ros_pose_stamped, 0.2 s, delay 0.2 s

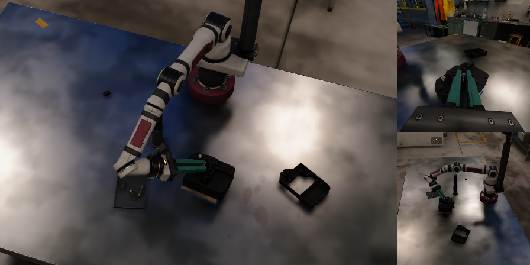R 422 82 114, -51 80 -33, 85 53 -4, 11. Camera 1371 277 1568, -59 -13 -80, -29 96 5
pose: {position: {x: 0.4216, y: 0.0815, z: 0.1138}, orientation: {x: -0.406, y: -0.706, z: -0.270, w: 0.514}}
gripper: {position: 0.0107}

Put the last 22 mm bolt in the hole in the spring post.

pose: {position: {x: 0.4216, y: 0.0815, z: 0.1131}, orientation: {x: -0.404, y: -0.704, z: -0.273, w: 0.517}}
gripper: {position: 0.0000}
